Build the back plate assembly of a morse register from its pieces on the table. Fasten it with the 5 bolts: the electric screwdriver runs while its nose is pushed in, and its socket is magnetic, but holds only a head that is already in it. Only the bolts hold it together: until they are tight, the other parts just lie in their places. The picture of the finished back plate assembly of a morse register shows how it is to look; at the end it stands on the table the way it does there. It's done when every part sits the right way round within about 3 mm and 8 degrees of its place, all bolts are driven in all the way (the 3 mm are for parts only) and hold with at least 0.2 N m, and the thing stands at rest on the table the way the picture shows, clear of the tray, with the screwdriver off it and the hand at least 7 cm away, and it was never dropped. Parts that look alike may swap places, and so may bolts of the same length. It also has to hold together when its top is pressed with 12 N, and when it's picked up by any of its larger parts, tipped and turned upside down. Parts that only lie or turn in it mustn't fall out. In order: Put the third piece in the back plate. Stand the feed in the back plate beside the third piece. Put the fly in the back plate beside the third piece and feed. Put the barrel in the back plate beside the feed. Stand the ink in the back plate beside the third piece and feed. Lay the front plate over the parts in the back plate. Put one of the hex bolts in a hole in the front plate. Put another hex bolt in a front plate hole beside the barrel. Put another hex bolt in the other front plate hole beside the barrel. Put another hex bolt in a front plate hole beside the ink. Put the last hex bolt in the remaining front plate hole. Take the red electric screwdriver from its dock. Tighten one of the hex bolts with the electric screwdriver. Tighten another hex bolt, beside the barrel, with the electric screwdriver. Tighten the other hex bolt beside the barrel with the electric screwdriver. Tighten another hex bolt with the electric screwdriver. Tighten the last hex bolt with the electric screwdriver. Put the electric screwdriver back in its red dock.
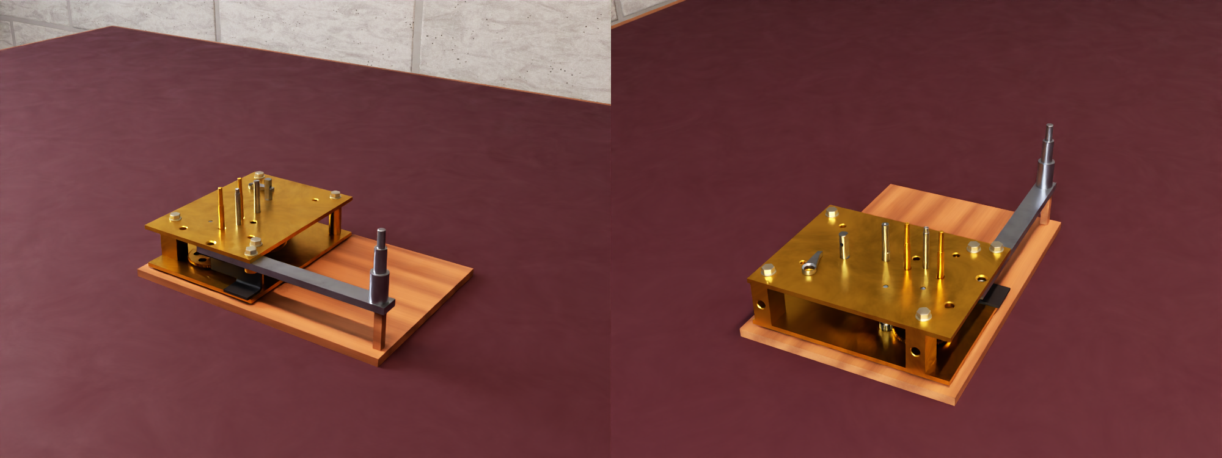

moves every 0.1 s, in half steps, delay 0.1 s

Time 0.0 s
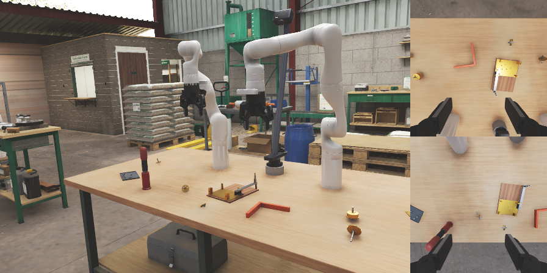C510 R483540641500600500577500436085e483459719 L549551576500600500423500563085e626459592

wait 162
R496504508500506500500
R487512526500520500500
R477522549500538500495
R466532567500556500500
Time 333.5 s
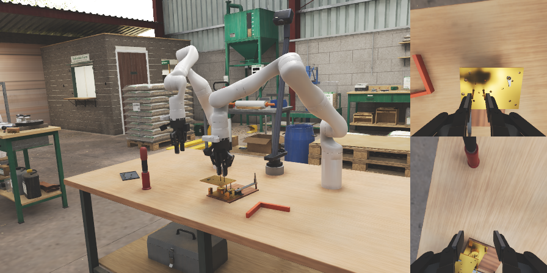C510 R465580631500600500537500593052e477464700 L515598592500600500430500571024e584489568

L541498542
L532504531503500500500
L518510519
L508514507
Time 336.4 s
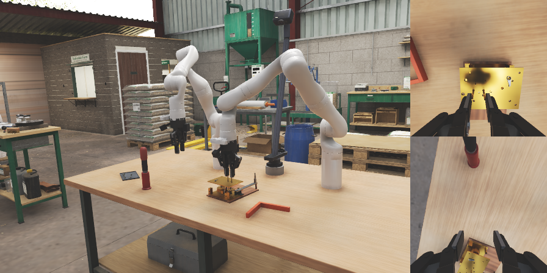C510 R465580631500600500537500593052e477464700 L522602599500600501430499571024e586486570

hold
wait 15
L502498499
L502500499
L502502499
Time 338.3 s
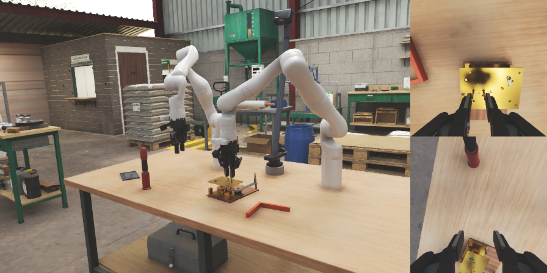C510 R465580631500600500537500593052e477464700 L522603599500600501430499571024e586487570

L500502500
L500502500
L500502500
hold
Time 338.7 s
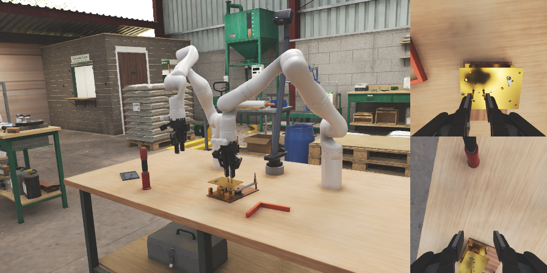C510 R465580631500600500537500593052e477464700 L522603599500600501430499571024e586487569

hold
hold
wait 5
L502500499
L502496499
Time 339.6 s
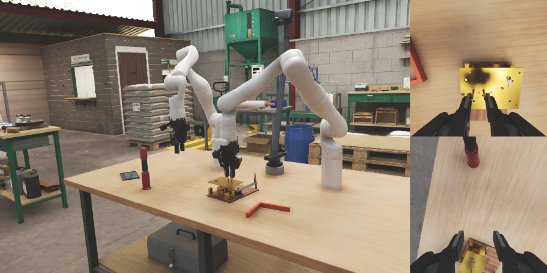C510 R465580631500600500537500593052e477464700 L522603599500600502430499571024e586487569

hold
L498494501
L498496501
L498498501
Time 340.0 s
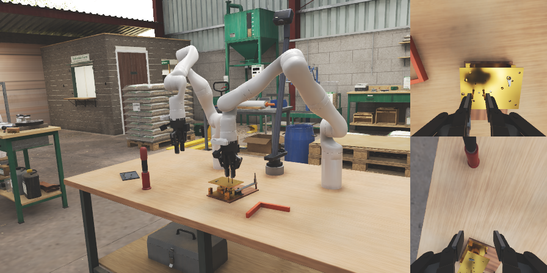C510 R465580631500600500537500593052e477464700 L522603599500600501430499571024e586486570

L499500498
L499502498
hold
hold
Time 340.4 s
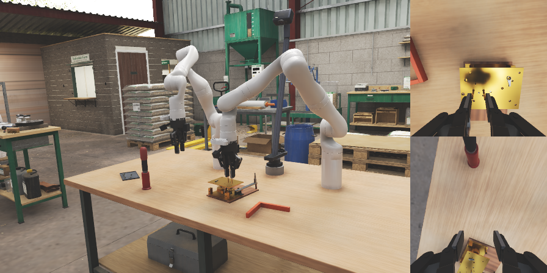C510 R465580631500600500537500593052e477464700 L522603598500600501430499571024e586487569

L501500502
hold
hold
hold
hold
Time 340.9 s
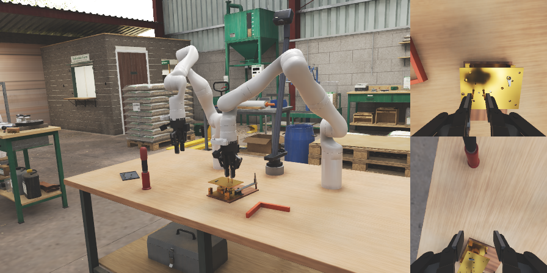C510 R465580631500600500537500593052e477464700 L522603599500600501430499571024e586487569

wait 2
L500498500
L498496501
L497494500
hold
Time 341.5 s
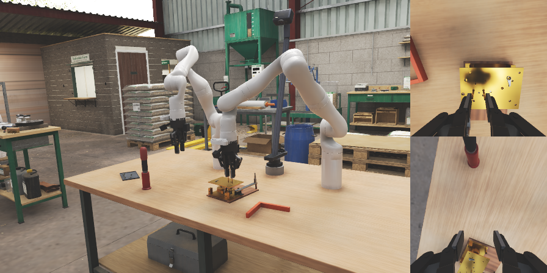C510 R465580631500600500537500593052e477464700 L522603599500600501430499571024e586487570

hold
hold
L502498499
L502500499
L500502497
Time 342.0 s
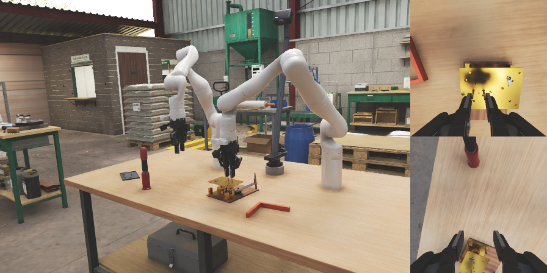C510 R465580631500600500537500593052e477464700 L522603598500600501430499571024e586486569

L499502498
hold
hold
hold
hold
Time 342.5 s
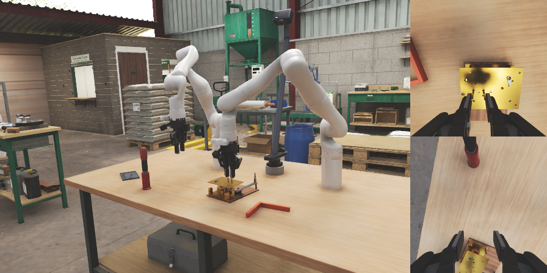C510 R465580631500600500537500593052e477464700 L522603598500600501430499571024e586487569

hold
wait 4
L500498500
L500496500
L500494500
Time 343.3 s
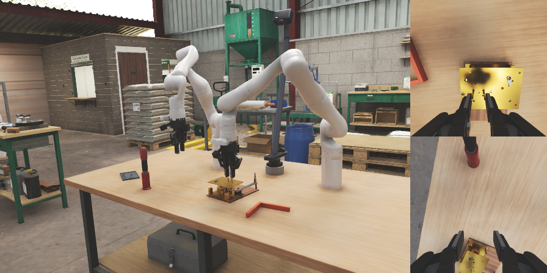C510 R465580631500600500537500593052e477464700 L522603598500600502430499571024e586487569

L498494501
hold
L500498503
L500500503
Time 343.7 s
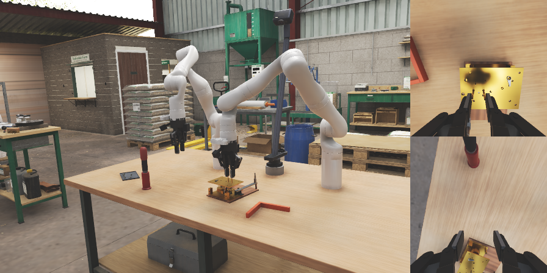C510 R465580631500600500537500593052e477464700 L522602598500600501430499571024e586486570

L500500503
L500500500
L500502500
hold
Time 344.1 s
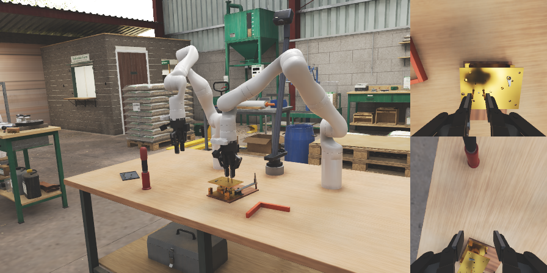C510 R465580631500600500537500593052e477464700 L522603599500600501430499571024e586487570

hold
hold
hold
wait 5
L502498499
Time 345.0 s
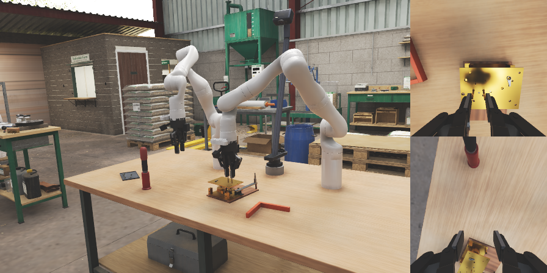C510 R465580631500600500537500593052e477464700 L522603599500600501430499571024e586487570

L502496499
hold
L499494498
hold
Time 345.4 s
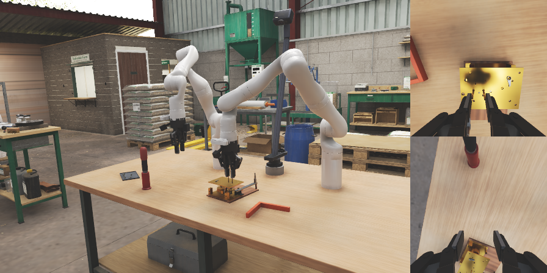C510 R465580631500600500537500593052e477464700 L522603599500600501430499571024e586486569

L498496497
L499498498
L498500501
L498502501
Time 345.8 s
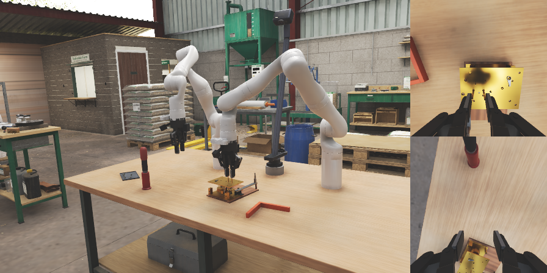C510 R465580631500600500537500593052e477464700 L522602598500600501429499571024e586486569

L500504500
hold
hold
L500502500
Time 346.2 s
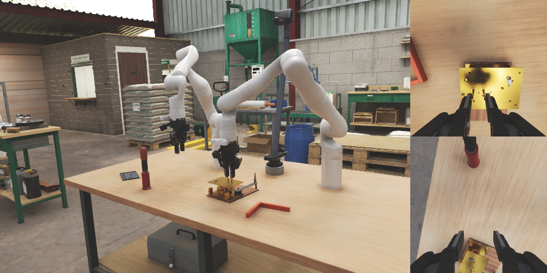C510 R465580631500600500537500593052e477464700 L522603598500600502430499571024e586487569

hold
hold
hold
hold
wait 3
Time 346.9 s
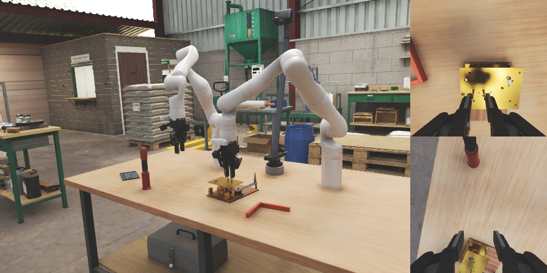C510 R465580631500600500537500593052e477464700 L522603598500600502430499571024e586487569

hold
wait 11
L503500500
L503496500
L501490502
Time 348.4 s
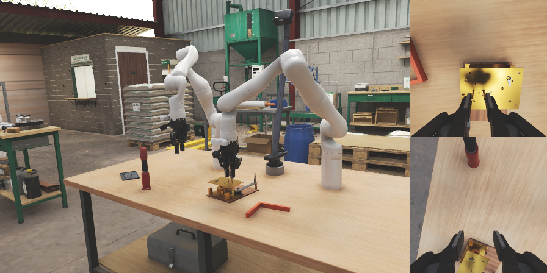C510 R465580631500600500537500593052e477464700 L522603598500600502430499571024e586487569

L500484500
L497474500
L496470495
L487474480
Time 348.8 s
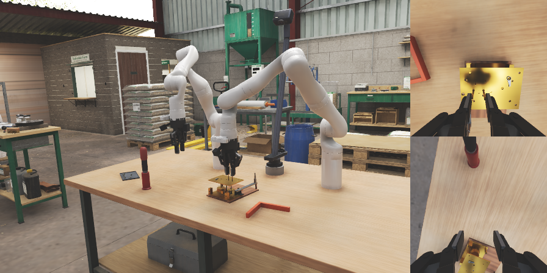C510 R465580631500600500537500593052e477464700 L522600598500600501430499571024e587485570

L476486463
L466494448
L464498444e485532474
L469498451
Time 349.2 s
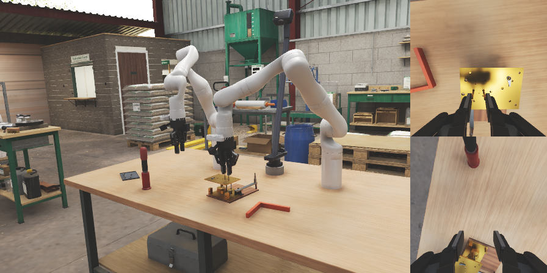C510 R465580631500600500537500593052e477464700 L516597589500600502430499571024e586489566

L479498463
L487498480
hold
hold
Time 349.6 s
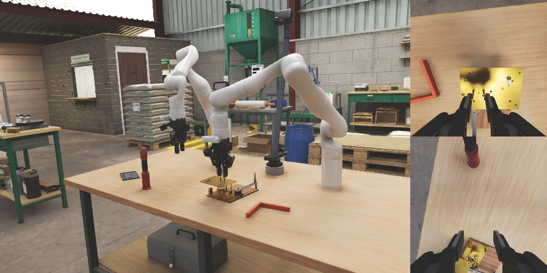C510 R465580631500600500537500593052e477464700 L513597583500600502429499571024e585492564

L500498500
hold
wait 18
L501498502
L506498511
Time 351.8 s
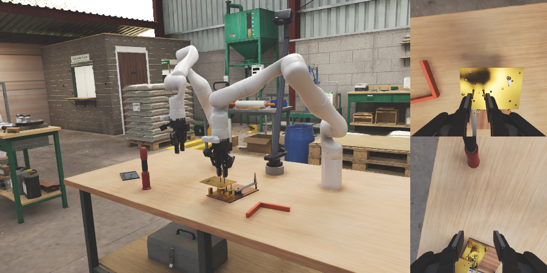C510 R465580631500600500537500593052e477464700 L513597583500600501430499571024e585491564

L513496523
L523496538
L531498549
L535502554500502500500
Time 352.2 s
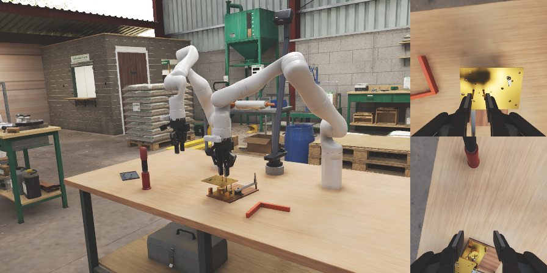C510 R465580631500600500537500593052e477464700 L516597588500600501429499571024e586489566

L532502551
L523508538
L513512523
L505514509
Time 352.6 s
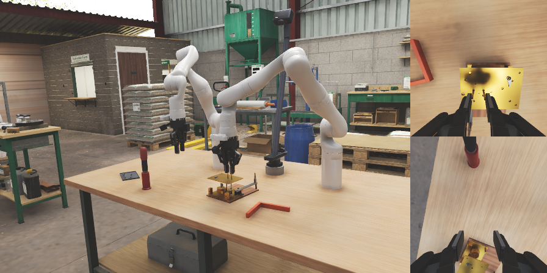C510 R465580631500600500537500593052e477464700 L522599598500600501430499571024e588485570

L501512502
L500506500
hold
L500498500
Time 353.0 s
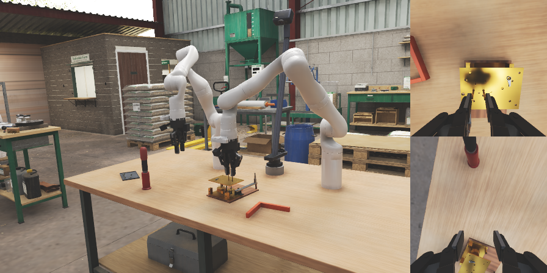C510 R465580631500600500537500593052e477464700 L523601599500600501430499571024e587486570

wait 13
L500500500
L499504498
hold
L500504500
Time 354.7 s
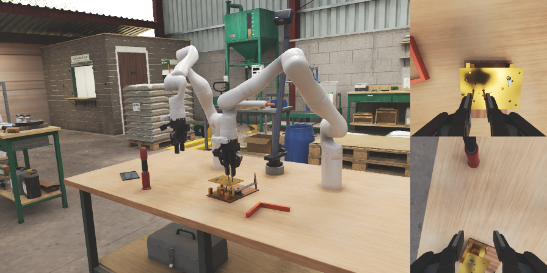C510 R465580631500600500537500593052e477464700 L523602599500600501430499571024e587486569

L498502501
hold
L500500500
hold
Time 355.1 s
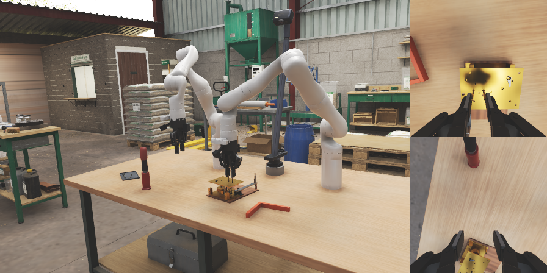C510 R465580631500600500537500593052e477464700 L523603599500600501430499572024e586487569

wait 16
L499498498
hold
L499500498
L500502500
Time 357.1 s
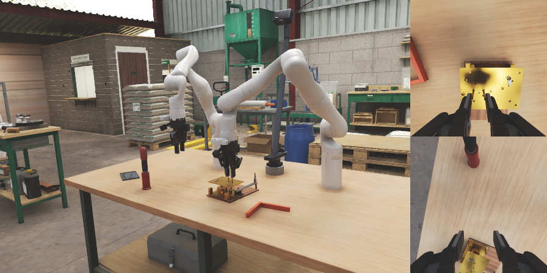C510 R465580631500600500537500593052e477464700 L522603598500600501430499571024e586487569

L500502500
L498502501
L500500500
hold
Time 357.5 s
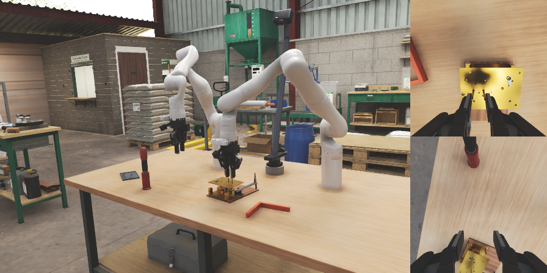C510 R465580631500600500537500593052e477464700 L522603598500600501430499571024e586487569

hold
hold
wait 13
L497500502
L495502504
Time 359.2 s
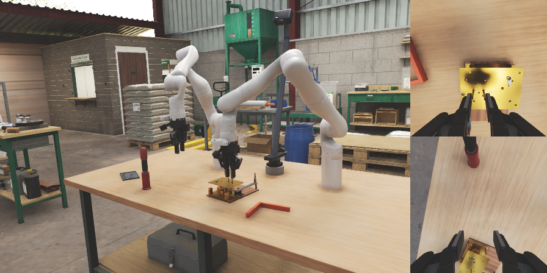C510 R465580631500600500537500593052e477464700 L522603598500600501430499571024e586487569

L497504502
L497504500
L499504498
L499504498
